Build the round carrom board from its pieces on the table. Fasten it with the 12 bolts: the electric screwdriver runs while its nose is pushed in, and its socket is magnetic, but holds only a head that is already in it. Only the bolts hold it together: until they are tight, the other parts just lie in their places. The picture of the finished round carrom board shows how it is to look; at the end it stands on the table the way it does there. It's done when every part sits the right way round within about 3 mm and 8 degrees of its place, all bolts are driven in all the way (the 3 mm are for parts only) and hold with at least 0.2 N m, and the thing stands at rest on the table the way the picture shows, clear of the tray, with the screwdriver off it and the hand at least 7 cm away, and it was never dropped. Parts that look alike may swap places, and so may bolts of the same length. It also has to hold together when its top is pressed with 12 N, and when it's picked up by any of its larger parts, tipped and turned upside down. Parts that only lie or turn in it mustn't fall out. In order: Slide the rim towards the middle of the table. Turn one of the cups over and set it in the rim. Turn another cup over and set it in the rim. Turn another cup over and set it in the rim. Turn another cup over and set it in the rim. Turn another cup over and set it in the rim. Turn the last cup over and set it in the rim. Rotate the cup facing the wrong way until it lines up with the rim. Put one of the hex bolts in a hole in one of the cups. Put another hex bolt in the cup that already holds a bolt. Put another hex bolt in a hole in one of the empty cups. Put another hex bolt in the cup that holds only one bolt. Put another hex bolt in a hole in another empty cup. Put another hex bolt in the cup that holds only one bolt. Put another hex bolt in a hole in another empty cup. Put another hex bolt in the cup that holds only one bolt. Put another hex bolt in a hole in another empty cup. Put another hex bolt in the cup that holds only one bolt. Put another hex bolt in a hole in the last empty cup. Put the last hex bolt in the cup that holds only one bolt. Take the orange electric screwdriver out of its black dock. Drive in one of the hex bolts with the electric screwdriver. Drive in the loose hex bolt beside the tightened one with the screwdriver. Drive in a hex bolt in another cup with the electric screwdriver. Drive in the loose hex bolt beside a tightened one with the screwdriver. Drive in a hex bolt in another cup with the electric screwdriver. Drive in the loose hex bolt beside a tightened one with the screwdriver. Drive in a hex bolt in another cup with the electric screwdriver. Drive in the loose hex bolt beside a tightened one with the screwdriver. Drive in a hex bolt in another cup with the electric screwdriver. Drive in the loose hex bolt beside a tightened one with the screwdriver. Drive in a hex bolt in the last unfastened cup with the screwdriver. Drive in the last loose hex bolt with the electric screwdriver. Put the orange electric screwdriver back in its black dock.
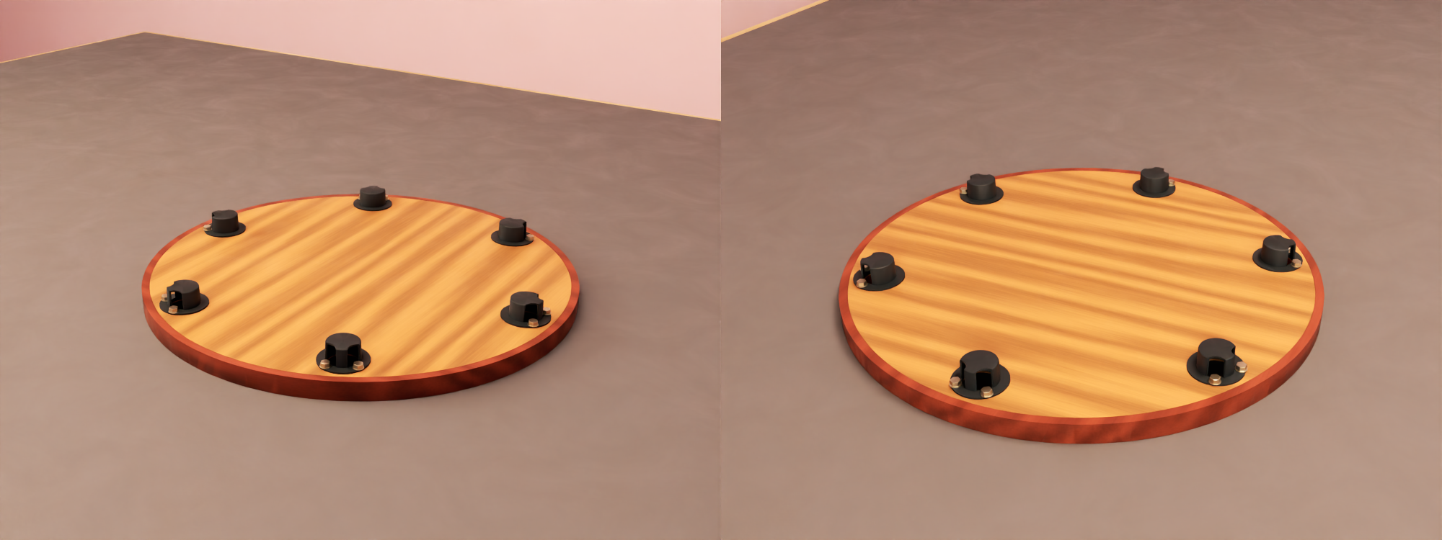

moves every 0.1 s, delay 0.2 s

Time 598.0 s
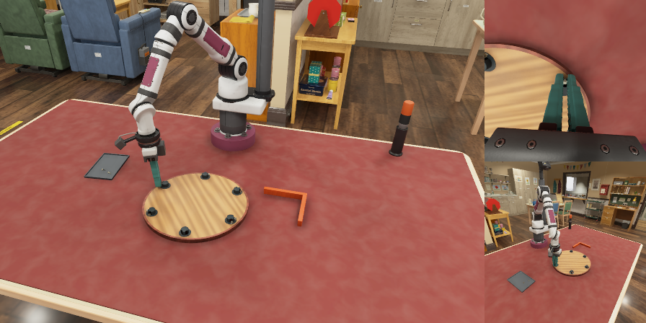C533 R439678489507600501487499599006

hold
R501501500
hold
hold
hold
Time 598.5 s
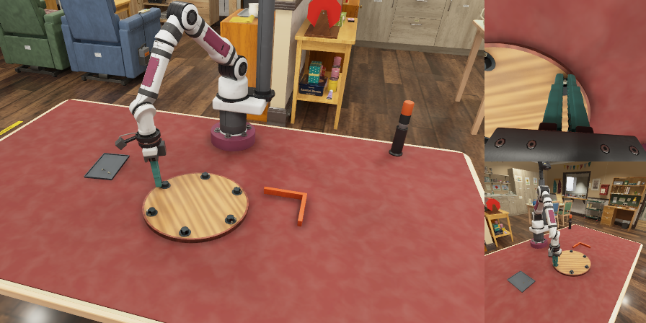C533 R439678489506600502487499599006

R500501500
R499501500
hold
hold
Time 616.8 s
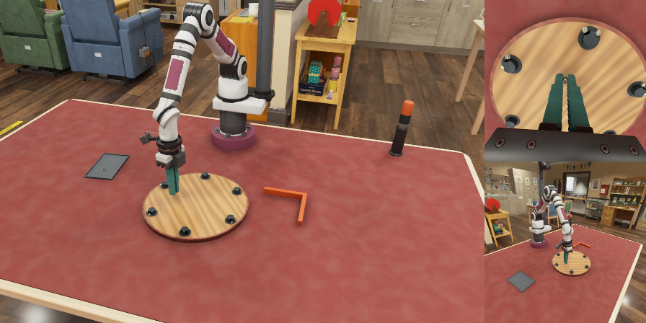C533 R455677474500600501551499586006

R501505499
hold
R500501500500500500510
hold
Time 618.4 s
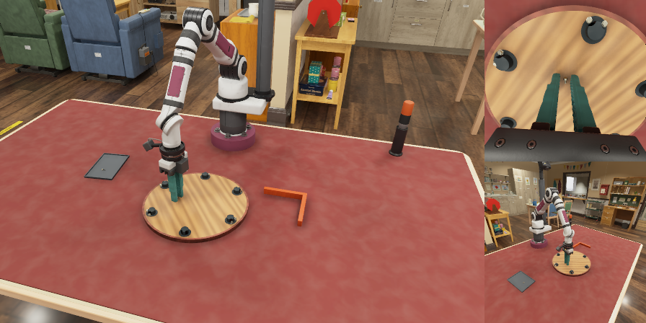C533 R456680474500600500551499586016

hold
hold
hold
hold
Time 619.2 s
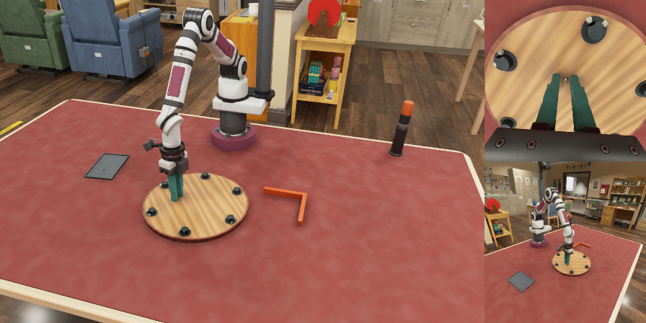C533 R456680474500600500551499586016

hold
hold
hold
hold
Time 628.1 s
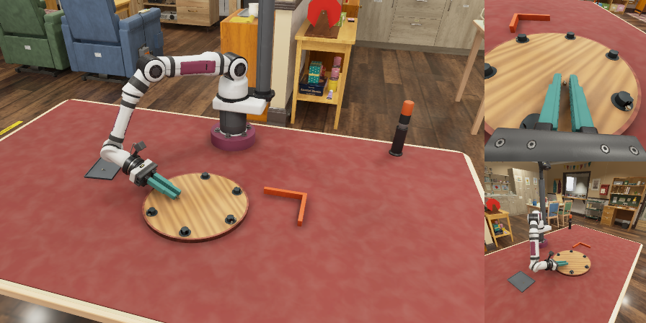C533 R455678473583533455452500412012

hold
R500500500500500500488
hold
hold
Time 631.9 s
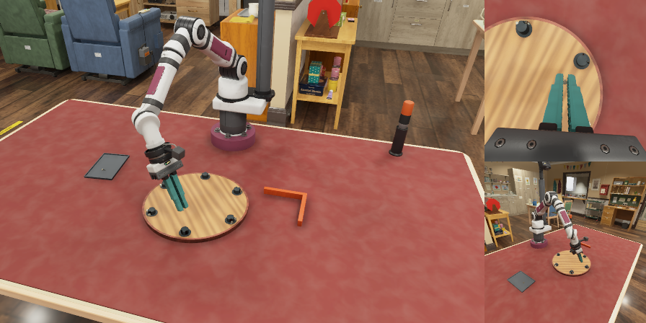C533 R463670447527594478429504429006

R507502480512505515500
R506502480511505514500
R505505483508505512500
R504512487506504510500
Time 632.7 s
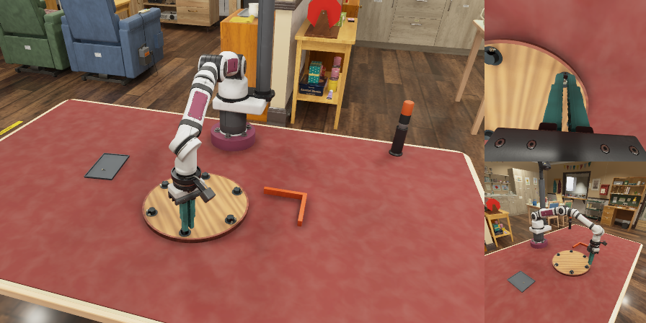C533 R467674434493600504421497439006

hold
hold
hold
hold
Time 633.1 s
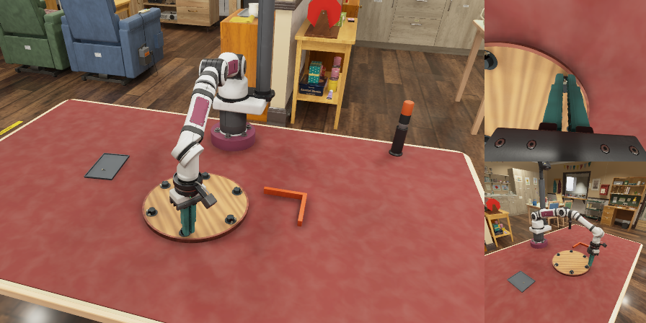C533 R467676434493600503421497439006

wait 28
R500501500
R500502499
R500503499
R500503500
R500503500
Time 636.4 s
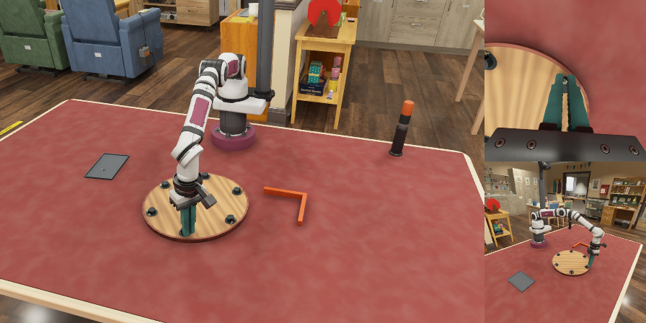C533 R467677433493600504421497439006

R500502500
R500502500
hold
R500501500
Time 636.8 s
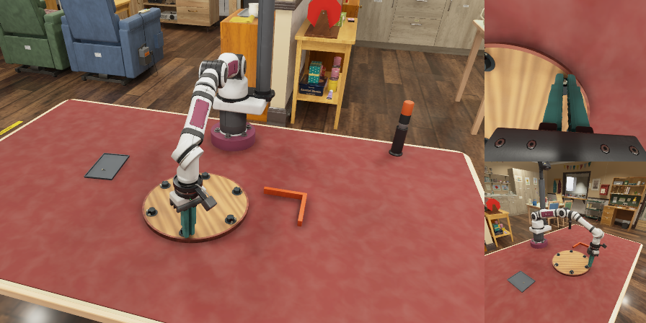C533 R467678434493600503421497439006

R500501500
hold
R499500501
hold
hold
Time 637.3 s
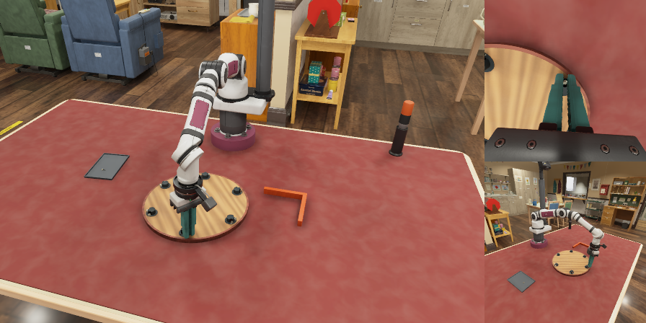C533 R467679434493600503421497439006

R500501500
hold
R500501500
R500501500
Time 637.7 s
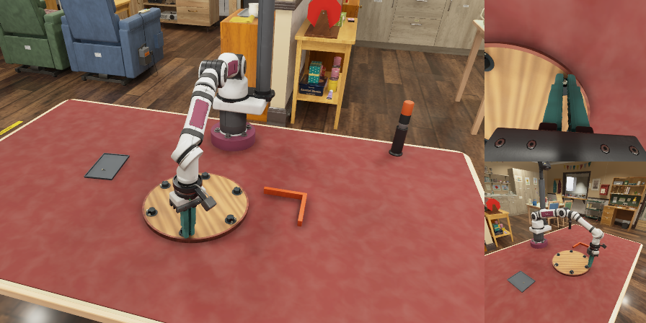C533 R467679434494600503421497439006

hold
R500501500
hold
hold
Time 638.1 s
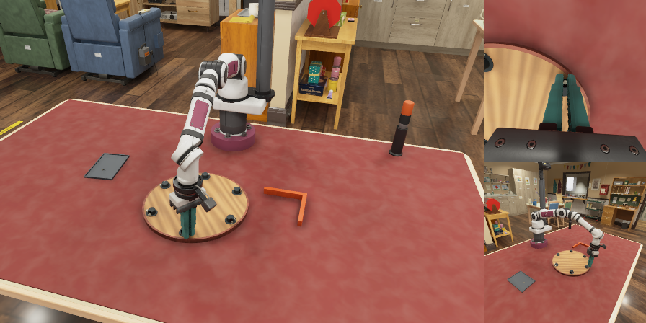C533 R467679434493600503421497439006

hold
hold
hold
hold
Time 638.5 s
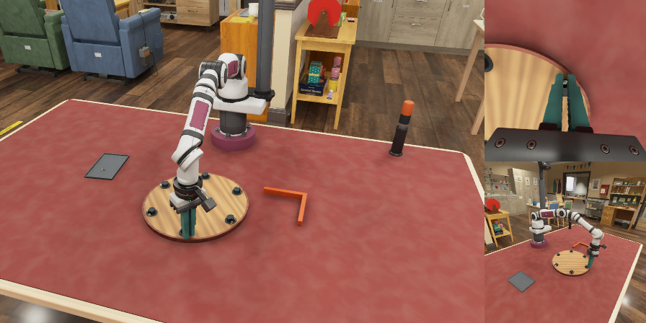C533 R467679434493600503421497439006

hold
hold
hold
hold
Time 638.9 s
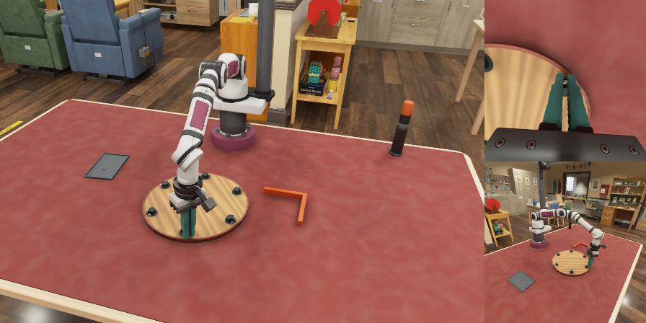C533 R467679434493600503421497439006

hold
hold
hold
R500501499
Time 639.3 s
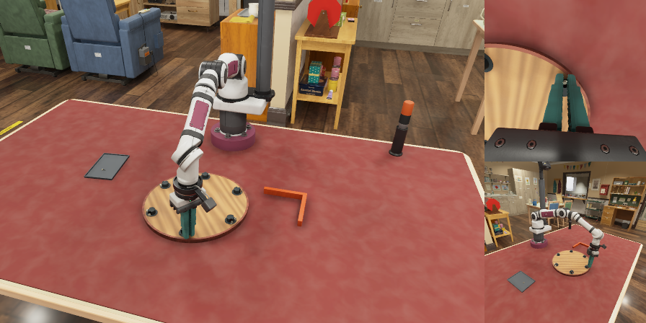C533 R467679434493600503421497439006

hold
R500501500
R500500501
hold
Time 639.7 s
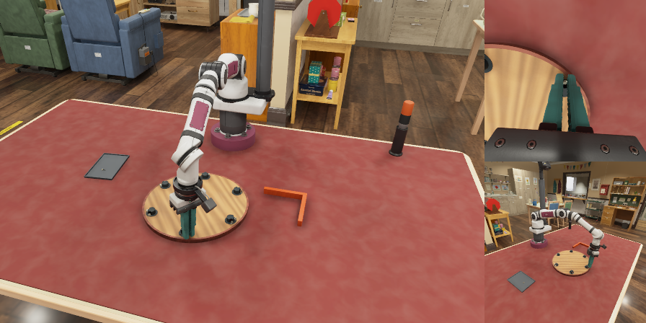C533 R467679434493600504421497439006

R499501500
R499501499
hold
R500501499
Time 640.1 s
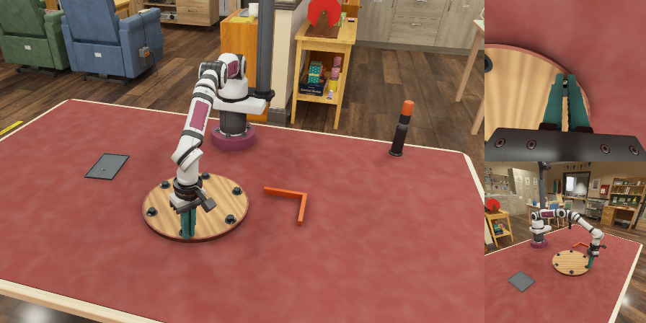C533 R467679434494600504421497439006

hold
R500501500
hold
hold
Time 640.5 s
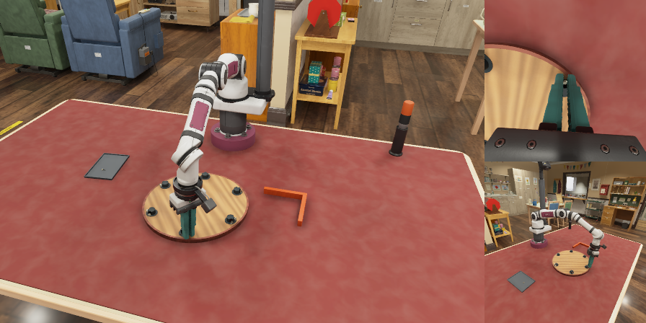C533 R467679434493600504421497439006

hold
hold
hold
hold
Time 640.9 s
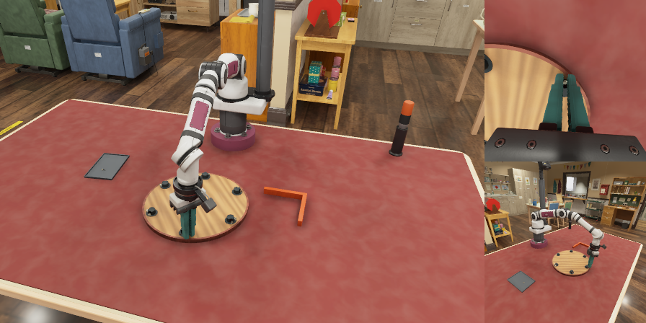C533 R467679434493600504421497439006

R500501500500500500515
R500501500500500500506
hold
hold
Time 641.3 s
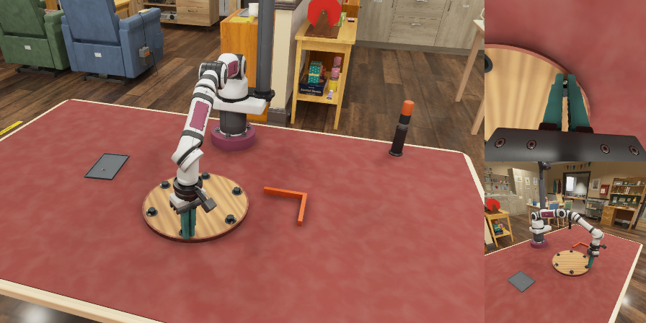C533 R467679434493600504421497439014

hold
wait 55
R500499499
R501496499
R501491499
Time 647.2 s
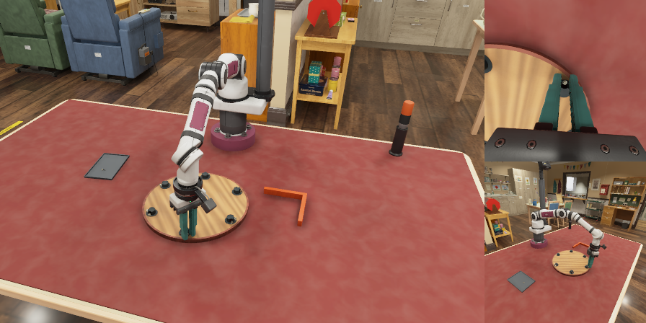C533 R467680434493600504421497439012

R499481501
R496473504500499500500
R489472512500497499500
R480476520500494498500
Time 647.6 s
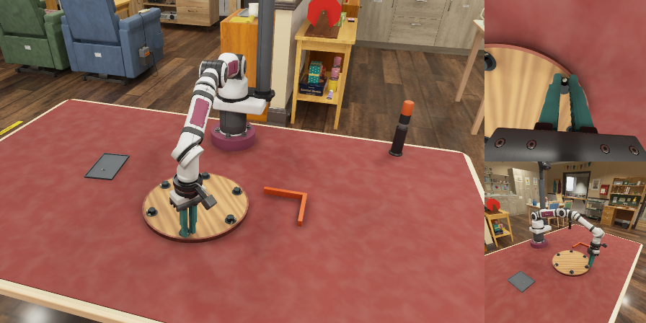C533 R467675433493600503421497439012

R471485529500492497500
R464493535499490497500
R461498539499488497500
R461499540500488497500
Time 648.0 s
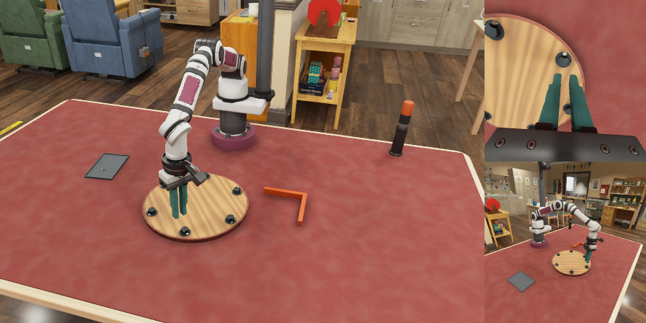C533 R458666443496600501427498432012

R460500540500488497500
R458499539500488497500
R458499539500488497500
R458500540500488497500
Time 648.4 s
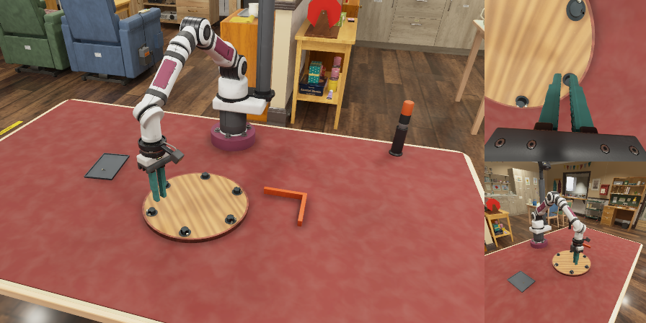C533 R442665459501600498440499420012

R458500540499488498500
R457500540499488498500
R458500541500488497500
R458500541500488497500
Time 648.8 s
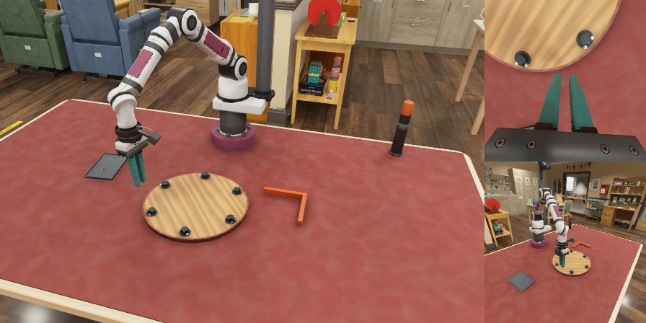C533 R425665475506600497454500411012

R459500540500488497500
R459501539500488498500
R459505540499488498500
R459511540499488498500
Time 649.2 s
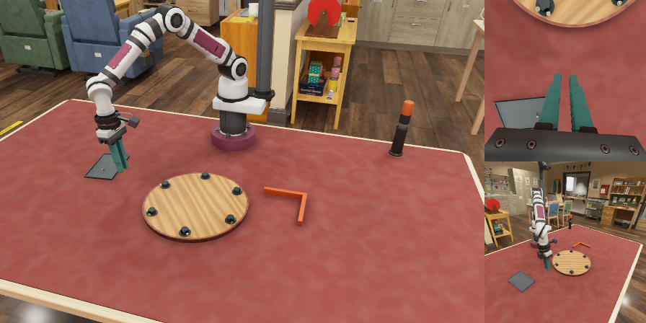C533 R411664490511599497468500405012

R460521538500489497500
R464528533500490498500
R474528524500493499500
R485524515500495500500
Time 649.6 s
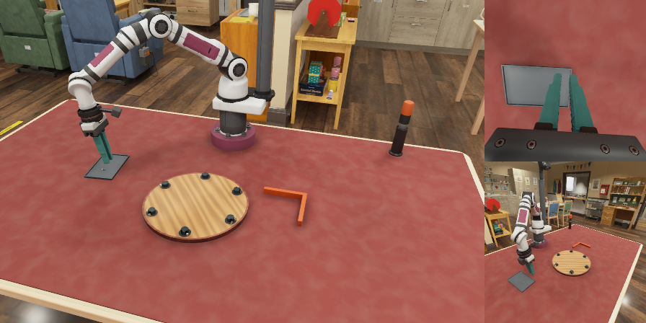C533 R393670508517599497485500401012

R493518507
R497512502
hold
hold
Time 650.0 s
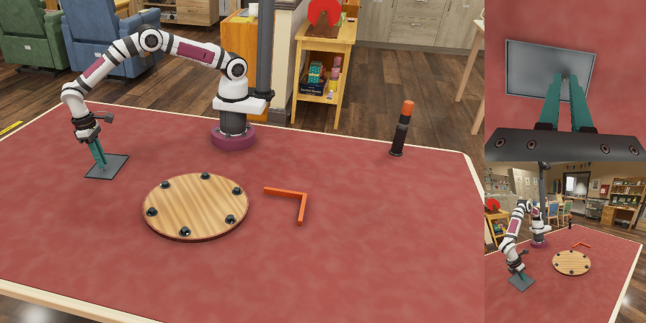C533 R387679514518598498491499400012

R500500500
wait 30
R500501500500499500500
R500503500500497500500
R500504500500496500500
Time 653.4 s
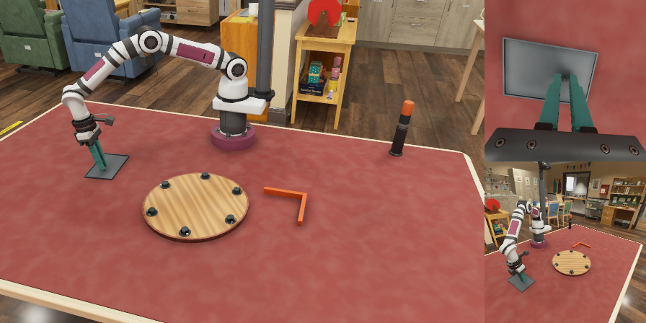C533 R387680514517598498492499400012

R500504501500497500500
R500504501
R500503500
hold
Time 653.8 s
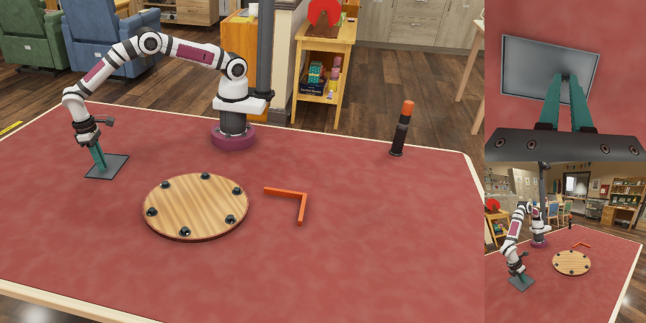C533 R387681514518598499496499400012

hold
R500501500500500500495
hold
R500500500
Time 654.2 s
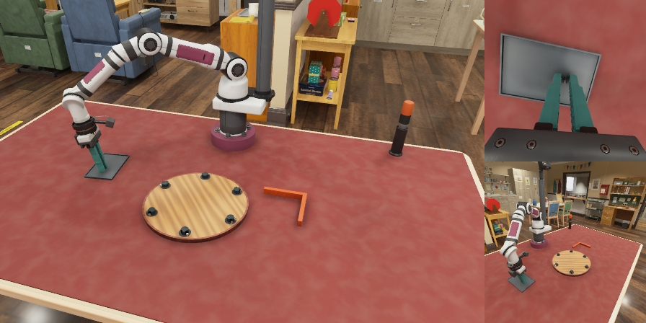C533 R387682514518598499496499400012

hold
hold
hold
R500500500500500500497
hold
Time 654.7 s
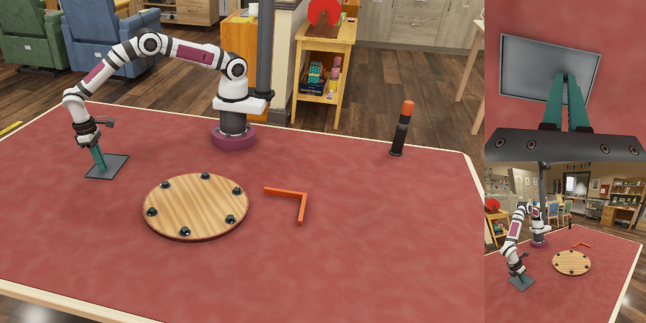C533 R387682514518598499496499400006

hold
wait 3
R500498500
R500494500
R502488500500498500500
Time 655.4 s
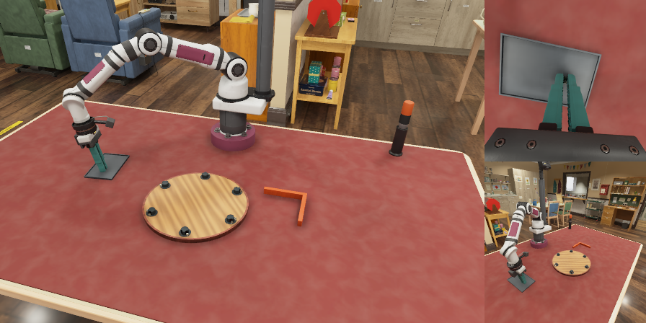C533 R387682514518598499496499400006

R504483501500495500500
R508485501500490500500
R511491501500486500500
R514496501500483500500
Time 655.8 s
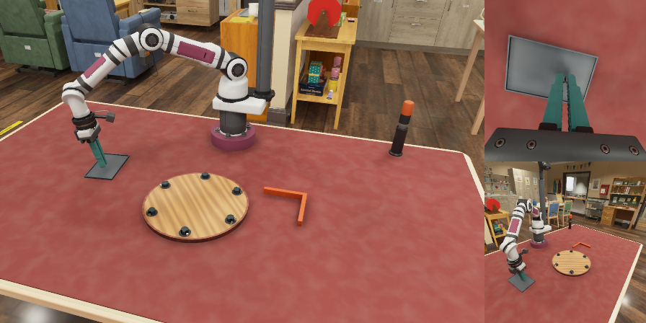C533 R389676514517599500503499400006

R515499501500481500500
R516500502500480499500
R516500503501480499500
R516500503501480500500
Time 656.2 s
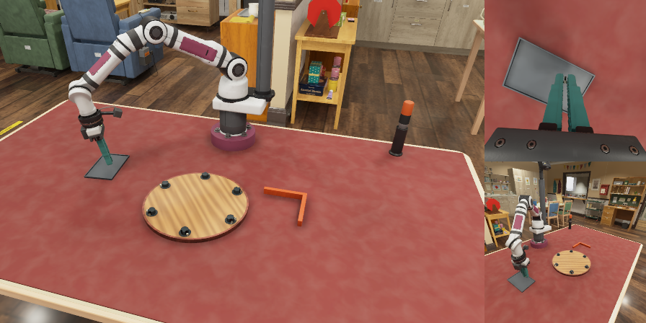C533 R395675514517599504529499404006

R516500502500480500500
R517500502500480499500
R516499502500481499500
R516499502500481500500
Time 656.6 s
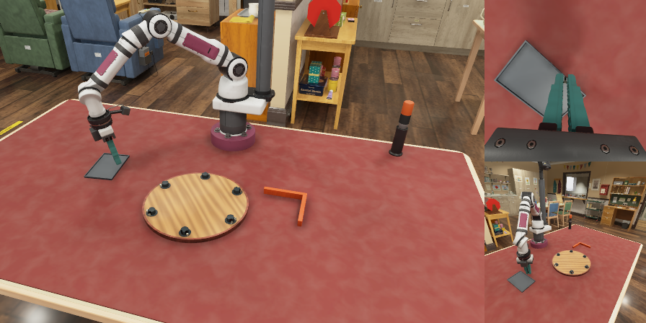C533 R402675515515599509556499417006

R516500502501480500500
R516500502501480500500
R516500502500480500500
R517500502500480500500
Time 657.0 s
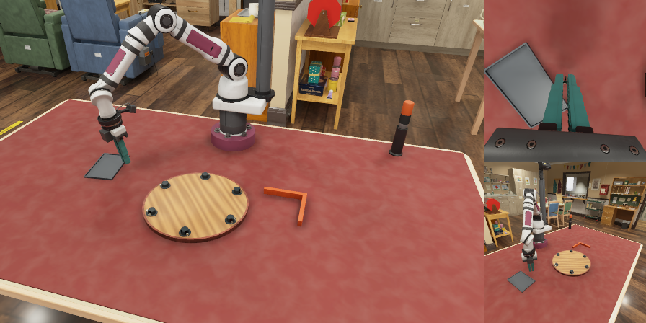C533 R408675515512598513574500433006

R517500502500480499500
R516500502501481499500
R516500502501481500500
R516500502500480500500
